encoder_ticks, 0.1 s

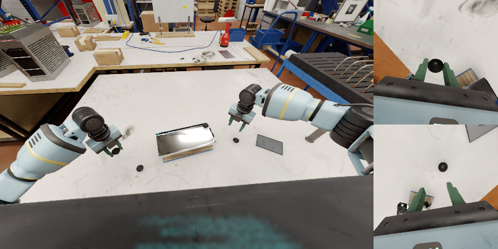R joints 87 44 -91 81 82 -77 -96, 525 -304 143, 0 0 -100, -73 -69 0, 54. L joints 48 47 -41 109 59 -104 -89, 418 299 151, 0 0 -100, 75 -67 -1, 37. Torso joints 502. Base. Camera 112 -6 663, 65 -5 -76, -8 -100 0
3043,2552,1010,2965,2980,1168,956,54,2589,2585,1584,3285,2717,868,1032,37,502,0,0,2048

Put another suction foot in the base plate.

3006,2563,1010,2945,2965,1203,1076,59,2671,2520,1501,3228,2714,871,974,0,502,0,0,2048
